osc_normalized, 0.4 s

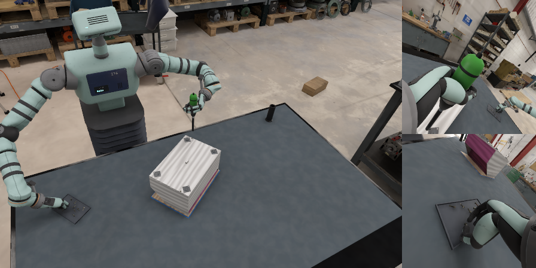R 459 -350 15, -19 7 -98, 38 92 -1, 4, tips 15 27 90, 15 51 92, 5 36 62. L 404 279 364, -8 -97 -23, -100 7 6, 0, tips 12 -35 103, 18 -39 103, 4 -38 102. Base. Camera 1314 -112 1151, -64 34 -69, 42 90 5

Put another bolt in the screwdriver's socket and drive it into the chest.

[0.079, -0.068, 0.037, 0.001, 0.000, 0.004, 1.00, 0.006, 0.060, -0.026, 0.006, -0.051, -0.026, 0.002, -0.001, -0.015, 0.000, 0.000, 0.000, 0.000, 0.000, 0.000, 1.00, 0.000, 0.000, 0.000, 0.000, 0.000, 0.000, 0.000, 0.000, 0.000, 0.000, 0.000, 0.000]
